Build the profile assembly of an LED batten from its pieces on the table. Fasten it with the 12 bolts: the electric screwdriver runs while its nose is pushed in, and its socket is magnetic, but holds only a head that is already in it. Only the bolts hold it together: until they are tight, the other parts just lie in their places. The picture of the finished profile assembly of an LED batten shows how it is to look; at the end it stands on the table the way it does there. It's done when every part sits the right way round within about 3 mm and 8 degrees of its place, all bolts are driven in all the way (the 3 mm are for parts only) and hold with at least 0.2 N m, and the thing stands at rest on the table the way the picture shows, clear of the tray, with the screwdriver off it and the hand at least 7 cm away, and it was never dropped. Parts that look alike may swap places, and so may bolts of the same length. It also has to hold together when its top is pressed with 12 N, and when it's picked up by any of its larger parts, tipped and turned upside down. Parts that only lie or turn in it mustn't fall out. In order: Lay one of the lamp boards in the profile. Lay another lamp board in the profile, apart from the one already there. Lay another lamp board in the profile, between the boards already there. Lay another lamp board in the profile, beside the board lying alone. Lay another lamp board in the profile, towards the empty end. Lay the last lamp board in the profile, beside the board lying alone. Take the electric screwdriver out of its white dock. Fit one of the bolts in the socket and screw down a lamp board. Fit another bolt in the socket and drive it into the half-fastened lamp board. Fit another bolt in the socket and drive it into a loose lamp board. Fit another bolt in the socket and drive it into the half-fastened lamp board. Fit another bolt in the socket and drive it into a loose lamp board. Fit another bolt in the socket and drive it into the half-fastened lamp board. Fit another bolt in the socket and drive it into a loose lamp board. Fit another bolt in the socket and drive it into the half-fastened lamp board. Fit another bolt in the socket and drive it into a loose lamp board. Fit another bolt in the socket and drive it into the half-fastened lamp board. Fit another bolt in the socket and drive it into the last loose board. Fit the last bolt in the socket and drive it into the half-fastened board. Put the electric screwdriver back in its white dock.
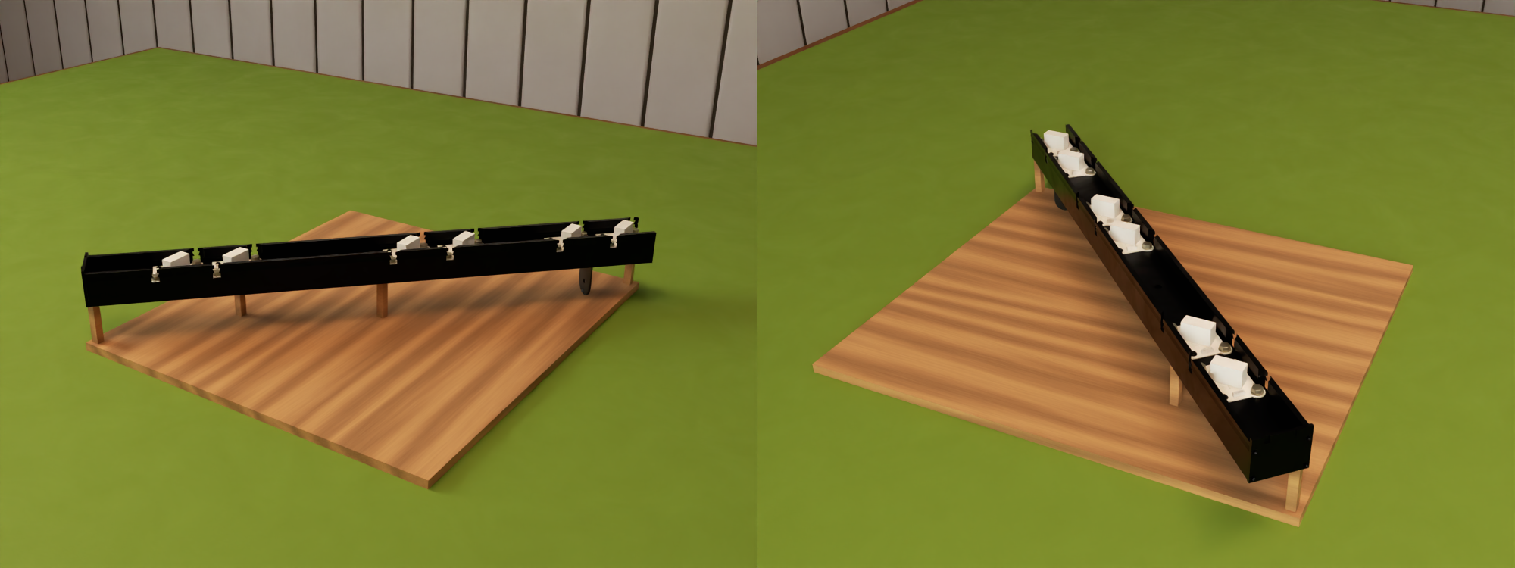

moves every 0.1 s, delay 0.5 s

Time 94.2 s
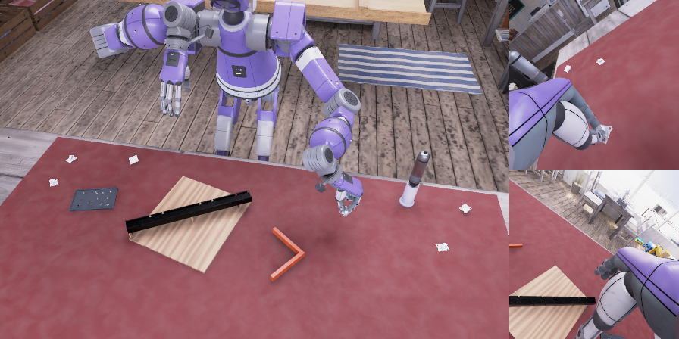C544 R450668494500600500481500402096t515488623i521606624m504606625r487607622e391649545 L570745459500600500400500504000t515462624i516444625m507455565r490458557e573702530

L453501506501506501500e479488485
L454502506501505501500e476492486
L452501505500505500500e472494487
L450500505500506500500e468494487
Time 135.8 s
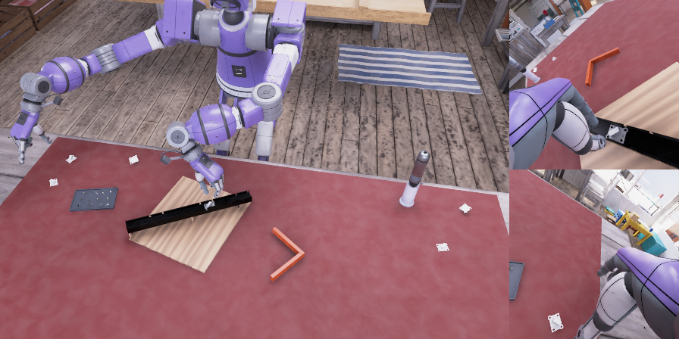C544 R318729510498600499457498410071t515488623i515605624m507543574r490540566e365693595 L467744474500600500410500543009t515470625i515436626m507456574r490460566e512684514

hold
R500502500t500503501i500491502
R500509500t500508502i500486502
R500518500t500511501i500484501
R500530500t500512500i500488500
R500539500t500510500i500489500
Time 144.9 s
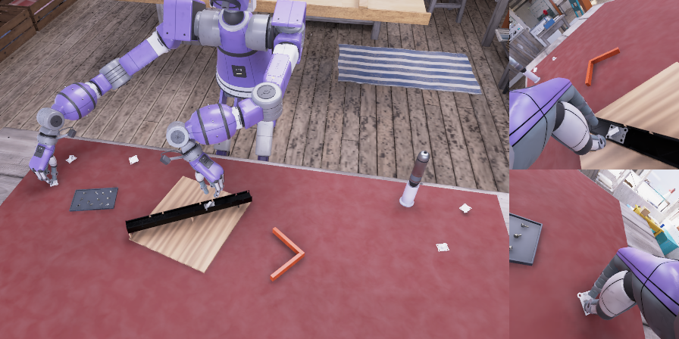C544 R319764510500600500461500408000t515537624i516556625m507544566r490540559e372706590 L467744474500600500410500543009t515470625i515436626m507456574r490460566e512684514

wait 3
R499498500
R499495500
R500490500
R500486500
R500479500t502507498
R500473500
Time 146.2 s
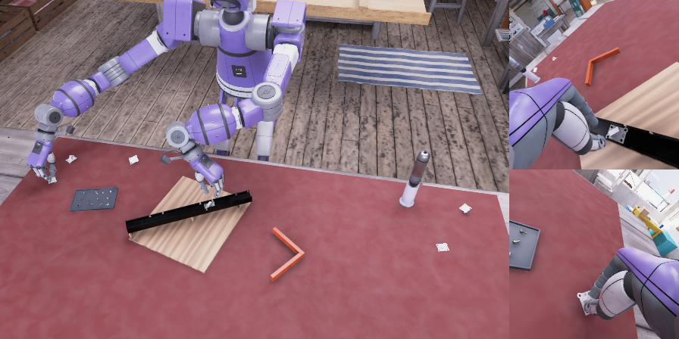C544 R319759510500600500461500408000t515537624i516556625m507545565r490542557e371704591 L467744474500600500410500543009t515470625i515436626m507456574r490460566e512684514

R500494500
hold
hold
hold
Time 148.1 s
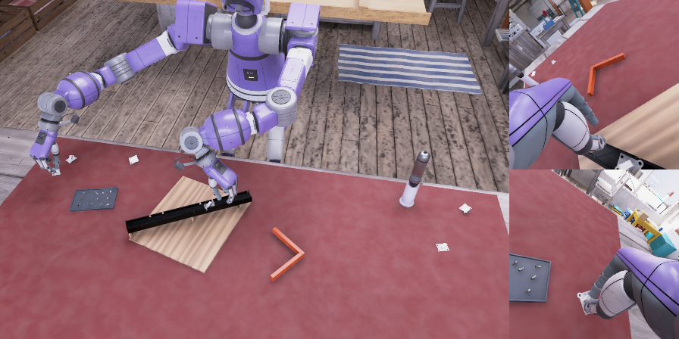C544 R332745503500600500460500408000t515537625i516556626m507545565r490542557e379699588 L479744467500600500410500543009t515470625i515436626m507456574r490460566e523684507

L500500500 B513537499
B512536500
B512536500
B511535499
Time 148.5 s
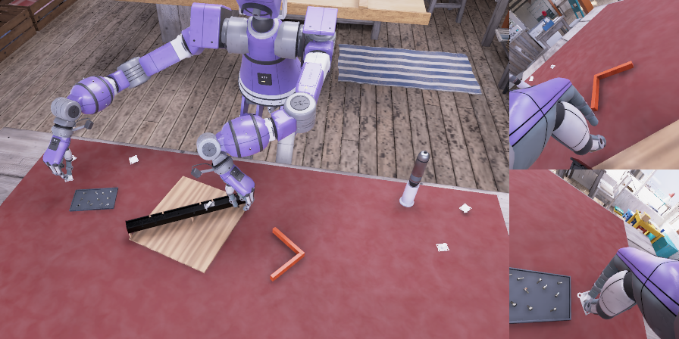C544 R345745495500600500460500408000t515537625i516556626m507545565r490542557e392699580 L492744459500600500410500543009t515470625i515436626m507456574r490460566e536684499

B511532499
B510530499
B509527499
Rt501507498 B508524500
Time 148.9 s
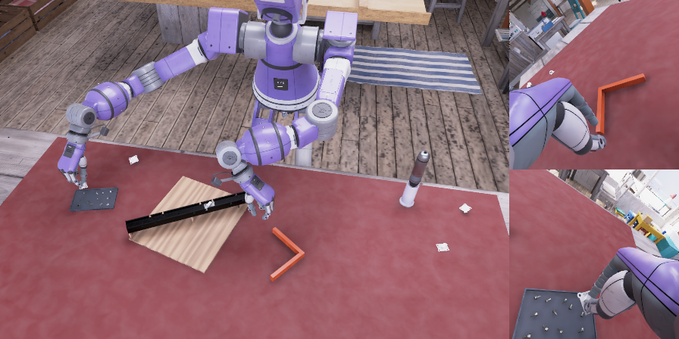C544 R360745487500600500460500408000t515537625i516556626m507545565r490542557e407699572 L507744451500600500410500543009t515470625i515436626m507456574r490460566e551684491

B507521500
B506517500
B504512499
B503508499
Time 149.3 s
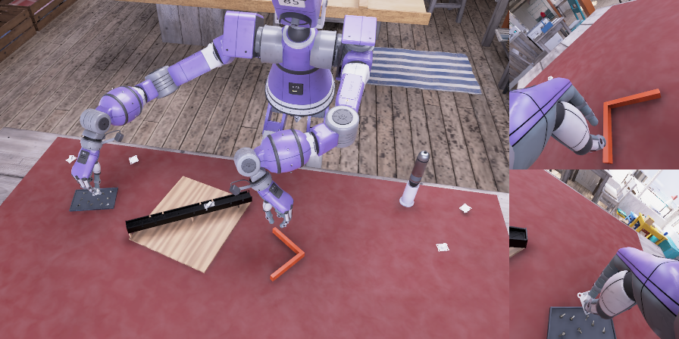C544 R373745480500600500460500408000t515537625i516556626m507545565r490542557e421699565 L520744443500600500410500543009t515470625i515436626m507456574r490460566e564684483

hold
hold
hold
hold
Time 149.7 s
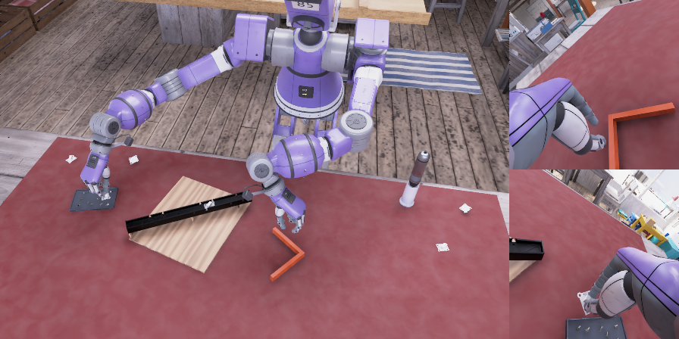C544 R381744475499600500460500408000t515537625i516556626m507545565r490542557e429699560 L528744439500600500410500543009t515470625i515436626m507456574r490460566e572684478

Rt502507497
hold
hold
Rt501507498
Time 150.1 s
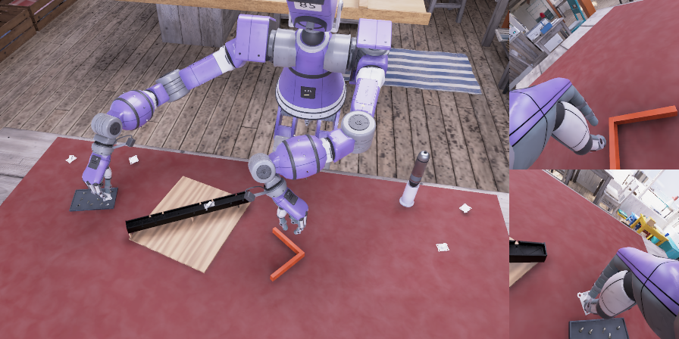C544 R381745475500600500460500409000t515537625i516556626m507545565r490542557e431699559 L528744438500600500410500544009t515470625i515436626m507456574r490460566e574684476

hold
hold
hold
hold
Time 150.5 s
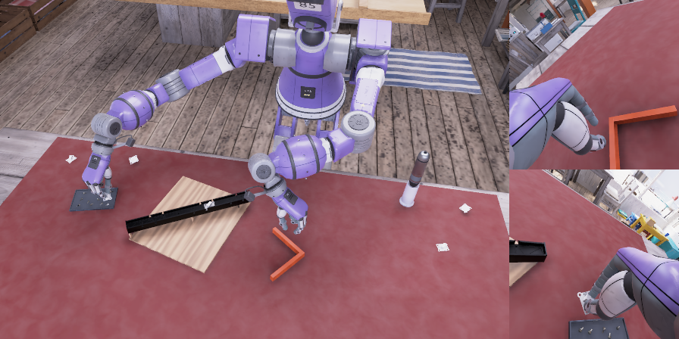C544 R381745475500600500460500409000t516537624i516556626m507545565r490542557e431699559 L528744438500600500410500544009t515470625i515436626m507456574r490460566e574684477

hold
hold
Rt500507498
hold
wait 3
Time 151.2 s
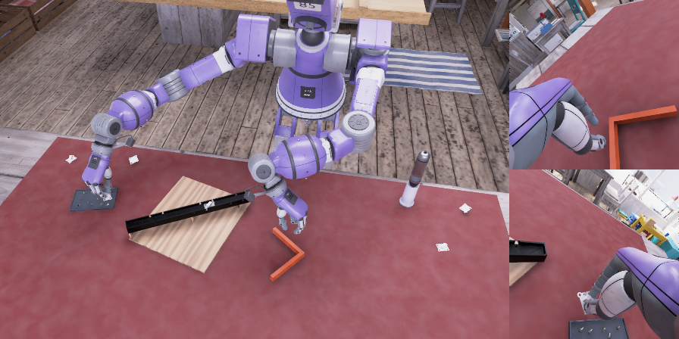C544 R381745475500600500460500409000t516537624i516556626m507545565r490542557e431699559 L528744438500600500410500544009t515470625i515436626m507456574r490460566e574684477

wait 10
R503500499500503500500t501507498
R507500498500507500500
R513500496500513500500
R521501493500520500500
R526501491500525500500
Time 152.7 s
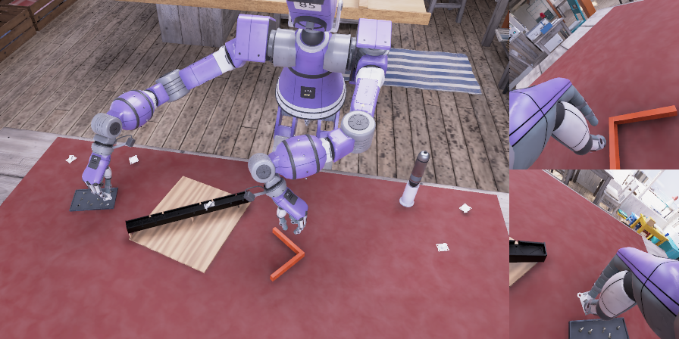C544 R381745475500600500460500409000t515537624i516556626m507545565r490542557e431699559 L528744438500600500410500544009t515470625i515436626m507456574r490460566e574684477

R527501491500527500500
R527500490500528500500
R528500490500529500500
R529500491500529500500
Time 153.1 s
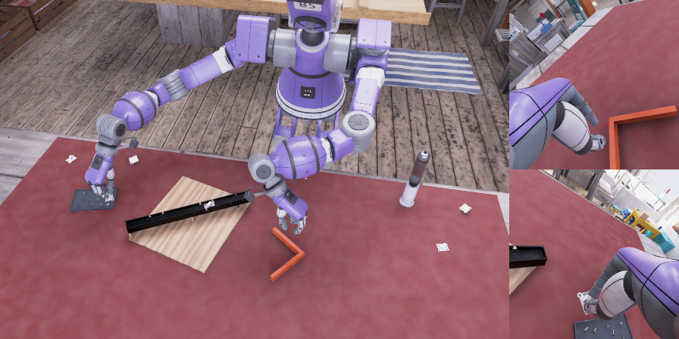C544 R385745474500600500450500414000t515537624i516556626m507545565r490542557e431700560 L528744438500600500410500544009t515470625i515436626m507456574r490460566e574684477

R529501492500529500500
R528501492500528500500
R528501491501528500500
R528500491501529499500
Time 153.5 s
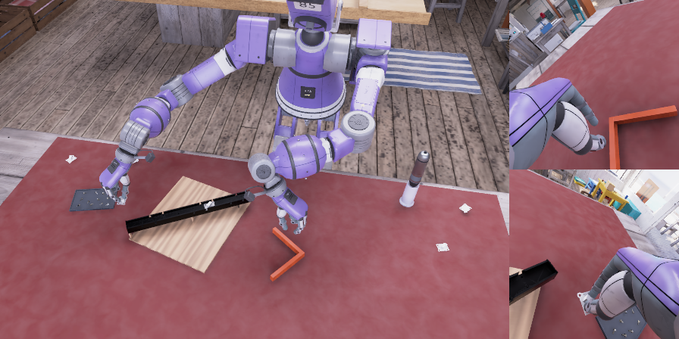C544 R396745470500600500420500440000t516537624i516556626m507545565r490542557e434705557 L528744438500600500410500544009t515470625i515436626m507456574r490460566e574684477

R529500491501529499500
R525500492501524500500
R518500494501516500500
R513500495501512500500
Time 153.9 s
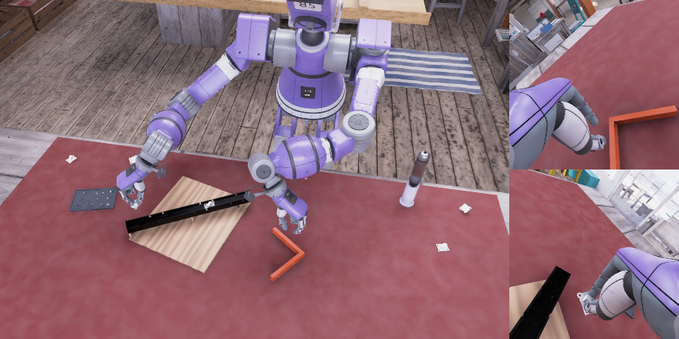C544 R409745466500600499402499479000t516537624i516556626m507545565r490542557e442712546 L528744438500600500410500544009t515470625i515436626m507456574r490460566e574684477

R510497491499511501500e526505480
R510499494499511500500e546515475
R510503500501510499500e542512480
R509504501502508500500
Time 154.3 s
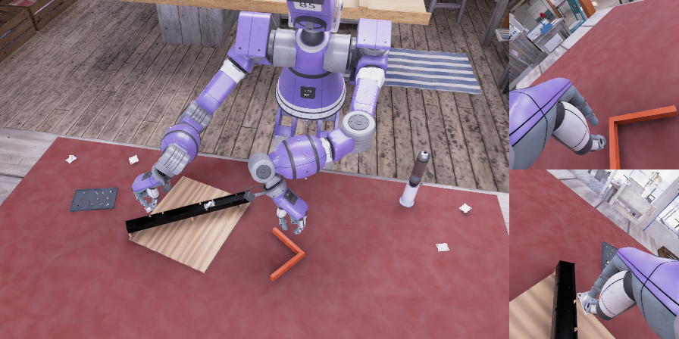C544 R420745463500600500402500520000t516537624i516556626m507545564r490542557e452714531 L528744438500600500410500544009t515470625i515436626m507456574r490460566e574684477

R504501500501504501500e510499493
hold
hold
R501500500500500500500
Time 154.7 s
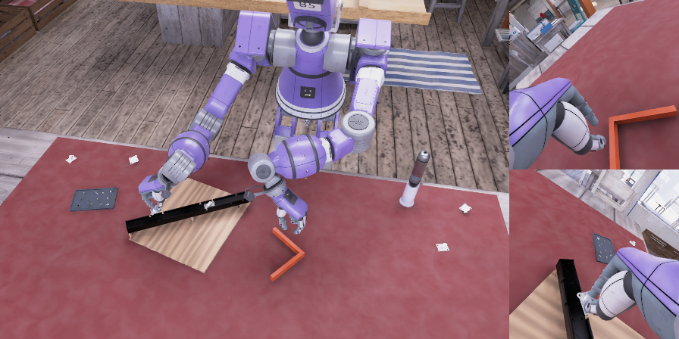C544 R425744460500600498407500538000t516537624i516556626m507545564r490542557e464716522 L528744438500600500410500544009t515470625i515436626m507456574r490460566e574684477

hold
hold
hold
hold
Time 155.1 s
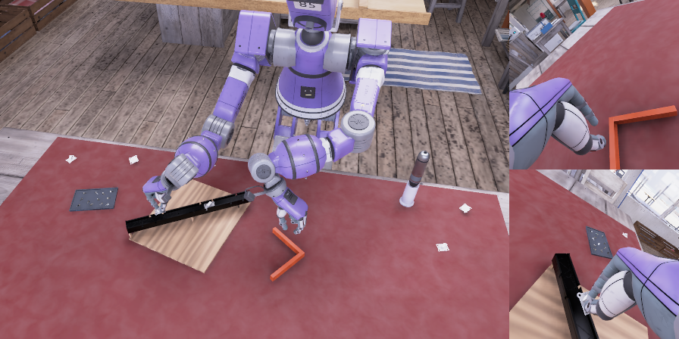C544 R427745460500600500410500545000t516537624i516556626m507545564r490542557e471717518 L528744438500600500410500544009t515470625i515436626m507456574r490460566e574684477

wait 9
R499501498502500501500
R498503496505500502500
R499504495507500503500
R499503495508500505500
R499503495509500505500
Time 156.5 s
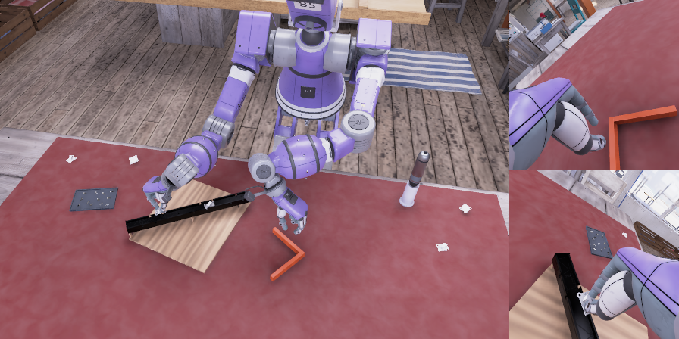C544 R428745460500600500410500545000t516537624i516556626m507545564r490542557e471717518 L528744438500600500410500544009t515470625i515436626m507456574r490460566e574684477

R499503495508500504500
R499503496506500504500
R500504498504500503500
R501505499
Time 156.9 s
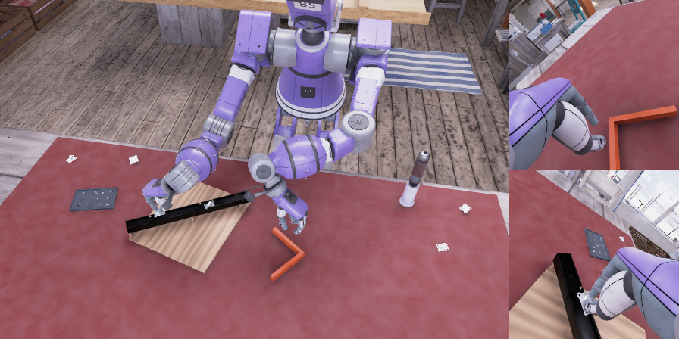C544 R427746459496600508411493544000t516537624i516556626m507545564r490542557e472715516 L528744438500600500410500544009t515470625i515436626m507456574r490460566e574684477

R500504499
R500504500
R500503500498500499500
R500502500497500499500
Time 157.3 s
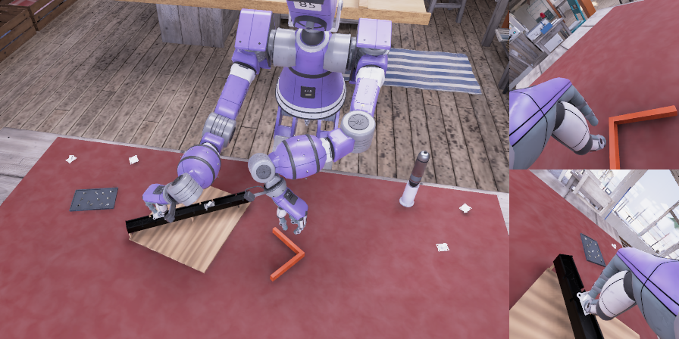C544 R426748457490598520412482543000t516537624i516556626m507545564r490542557e473709510 L528744438500600500410500544009t515470625i515436626m507456574r490460566e574684477

R499501500495500498500
R499501501492500497500
R499502503491500497500
R499502503492500497500
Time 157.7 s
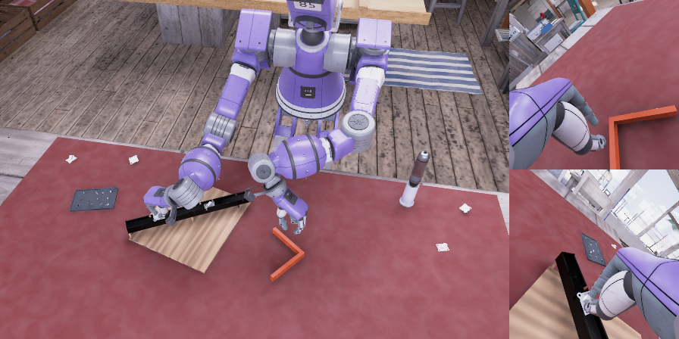C544 R426750457490597520412482543000t516537624i516556626m507545564r490542557e474708510 L528744438500600500410500544009t515470625i515436626m507456574r490460566e574684477

R499502502495500498500
R499502501498500499500
hold
hold
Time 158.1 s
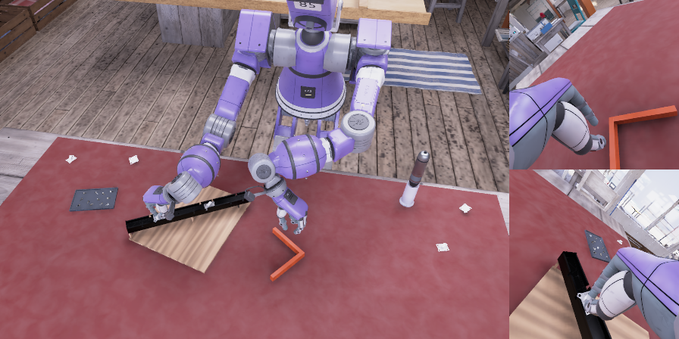C544 R426750457493599510411489544000t515537624i516556626m507545564r490542557e473712513 L528744438500600500410500544009t515470625i515436626m507456574r490460566e574684477

hold
hold
hold
hold
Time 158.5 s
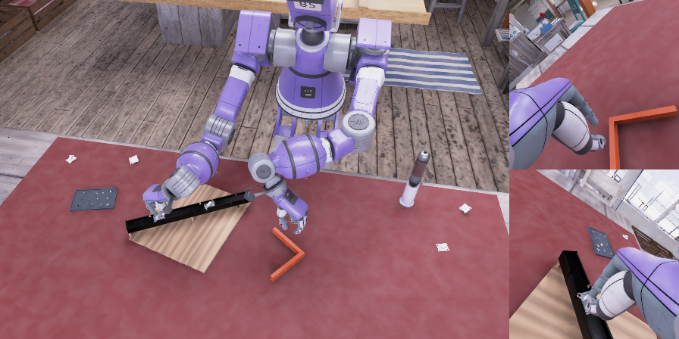C544 R426751458496600504411494545000t515537624i516556626m507545564r490542557e472716516 L528744438500600500410500544009t515470625i515436626m507456574r490460566e574684477

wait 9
Rt501505498i501494498
Rt500502499i500498499
Rt500499500i500501500
Rt500499500i500501500
Rt500498500i500501500
Rt500497500i499502500
Rt500496501i499503500
Rt501496501
Rt501495501i500504500
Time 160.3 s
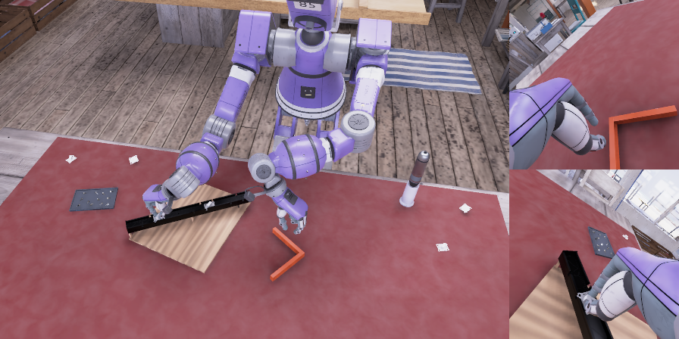C544 R426751458496600504411494545000t515537624i516557626m507545564r490542557e472716516 L528744438500600500410500544009t515470625i515436626m507456574r490460566e574684477

hold
R500499500t501493501i499505500
R501495501t501490501i498508500m500499504r500499504
R502490502499500499500t501489501i498508501m500500506r500499505
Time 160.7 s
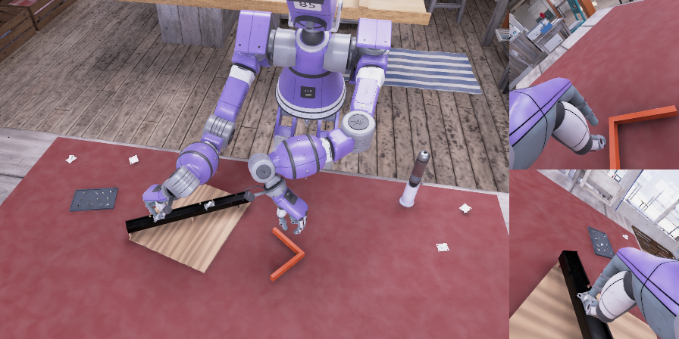C544 R426751458496600504411494545000t515536623i516558625m507545564r490542557e472716516 L528744438500600500410500544009t515470625i515436626m507456574r490460566e574684477

R503487506498500498500i500502501m499500506r500499506
R503486511497500496500t500501500i500498500m499500505r500499505
R502491508t500504500m500499504e502507505
hold
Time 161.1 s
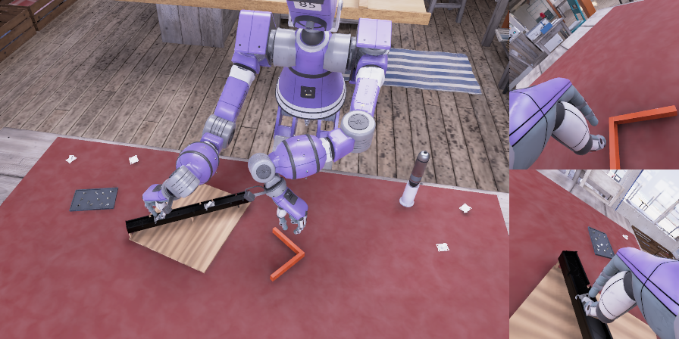C544 R426751458496600504411494545002t515535624i516560625m507545564r490542557e472716516 L528744438500600500410500544009t515470625i515436626m507456574r490460566e574684477

R501500500t499503500r500500501
hold
hold
hold
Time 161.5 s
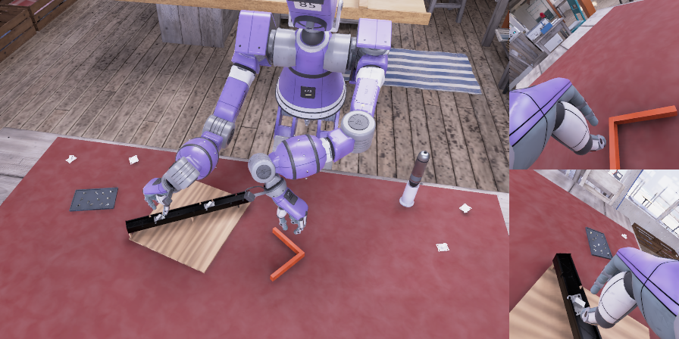C544 R427745460499600501411499545015t515525625i515566626m506544571r490541564e471717519 L528744438500600500410500544009t515470625i515436626m507456574r490460566e574684477

hold
hold
hold
hold
hold
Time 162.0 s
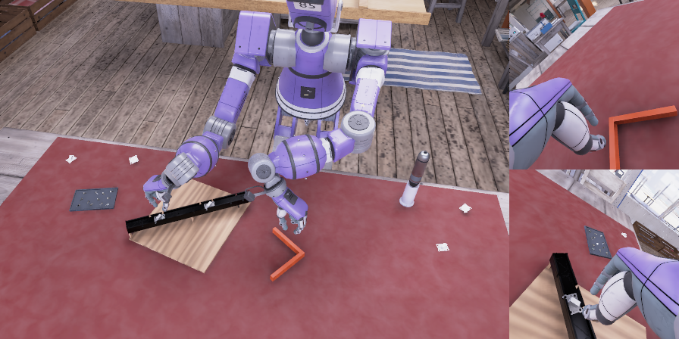C544 R428745461500600501411499545009t515530625i515564625m507543574r490540566e472718519 L528744438500600500410500544009t515470625i515436626m507456574r490460566e574684476

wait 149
R500497500500499500500
R500490499500497501500e505500498
R501478499501493503500e510501496
R502465499502488504500e512500494
R502455500502485506500e510498493
R502451500502484507500e506496494
R502450500502484507500e501493493
R502450500501484507500e499492493
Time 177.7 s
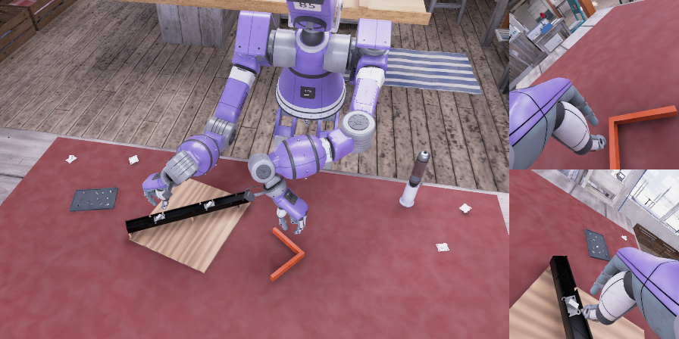C544 R427741461498600501409498542009t515530625i515564625m507543574r490540566e473718518 L528744438500600500410500544009t515470625i515436626m507456574r490460566e574684476

R500450504501483507500
R496453512501481508500
R490458522500479509500e486503509
R486470533499479509500e497513514
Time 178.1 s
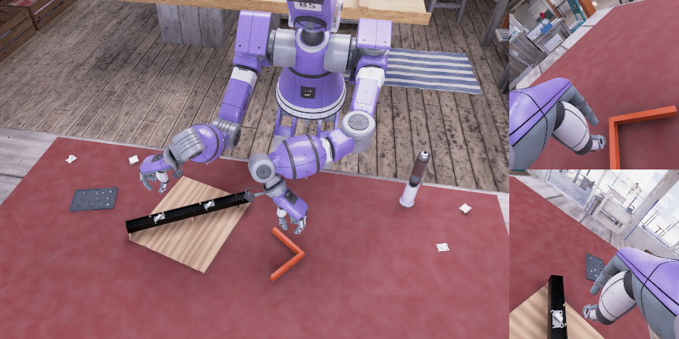C544 R428722461489599502403489520009t515530625i515564625m507543574r490540566e477718516 L528744438500600500410500544009t515470625i515436626m507456574r490460566e574684477

R483484540498480507500e500519519
R480493545498482507500e499521523
R477499548498483507500e498520525
R476501548498484506500
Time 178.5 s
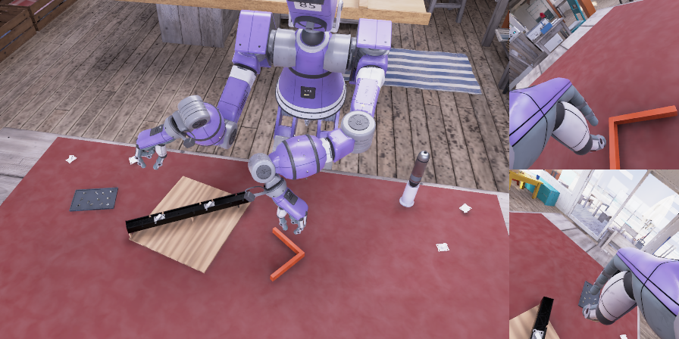C544 R427700464477597498403477492009t515530625i515564625m507543574r490540566e474715515 L528744438500600500410500544009t515470625i515436626m507456574r490460566e574684477

R477501548497485506500
R477501550497484506500
R478501550497484506500e483509534
R478501548496484505500
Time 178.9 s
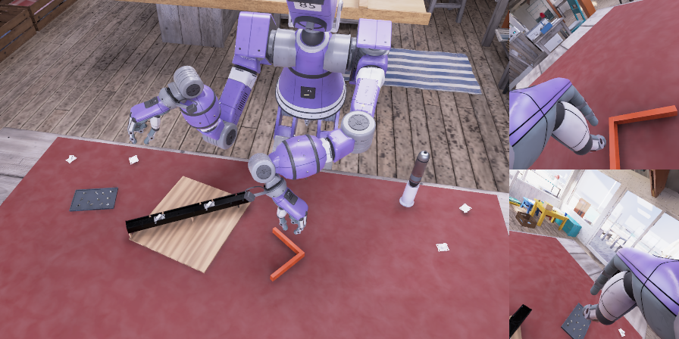C544 R418693482468594486413465465009t515530624i515564625m507543574r490540566e472722523 L528744438500600500410500544009t515470625i515436626m507456574r490460566e574684476

R477500548495484505500
R477499548495484504500e479499537
R478502548495484504500e479500552
R477507548495483504500e485501559
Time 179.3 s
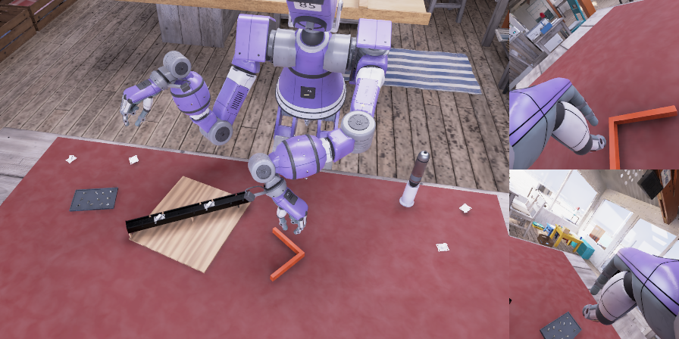C544 R408693504464590474428456447009t515530624i515564625m507543574r490540566e468729536 L528744438500600500410500544009t515470625i515436626m507456574r490460566e574684476

R479515544494485503500t500501500e494501549
R482526538495488502500t501506499i501495499m500500499r500500499
R488538526496492502500t501508498i501493498m500500497r500500497
R495546513498495501500
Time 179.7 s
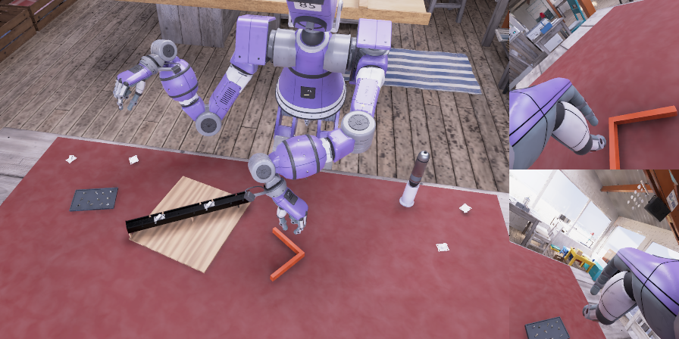C544 R398693524466585459446447435009t515530624i515564625m507543574r490540566e460730550 L528744438500600500410500544009t515470625i515436626m507456574r490460566e574684476

R499551505t500496501i500502501m500500502r500500501
R500550502m500500502e524513495
R501550501m499500502
R501551499
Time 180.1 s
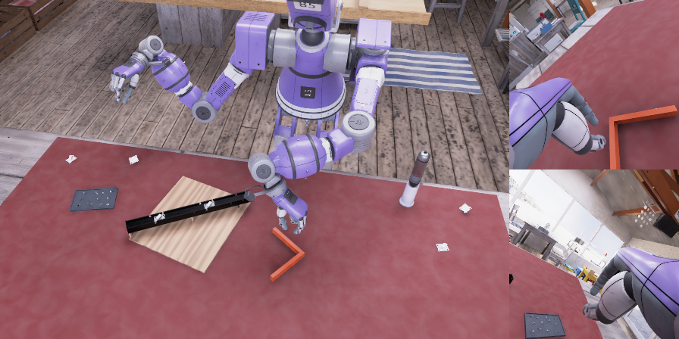C544 R390702542472579446463439430004t515533624i516562625m507543573r490540565e456730571 L528744438500600500410500544009t515470625i515436626m507456574r490460566e574684477

R501551498m500500501
R501548498e515506495
R501540499
R501528500
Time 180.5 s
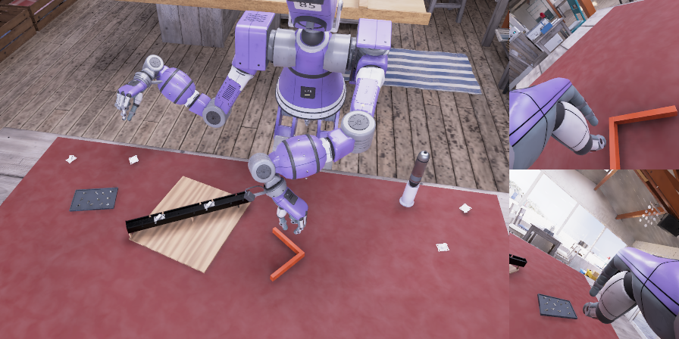C544 R389724545473579444466438429005t515532624i516561625m507543573r490540565e466736571 L528744438500600500410500544009t515470625i515436626m507456574r490460566e574684476

R500516501
R500507500
hold
hold
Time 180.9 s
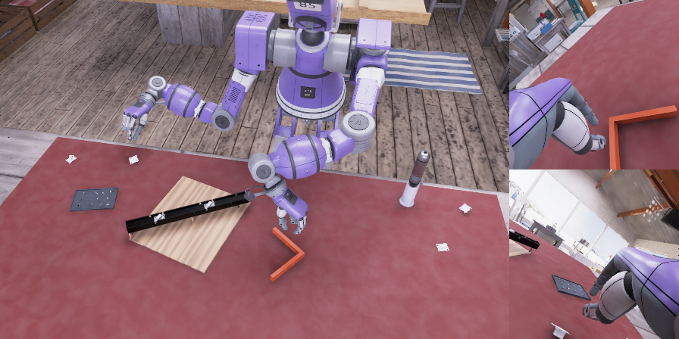C544 R389746544473579444466438429006t515531625i516562625m506543574r490540566e474740570 L528744438500600500410500544009t515470625i515436626m507456574r490460566e574684477

hold
hold
hold
hold
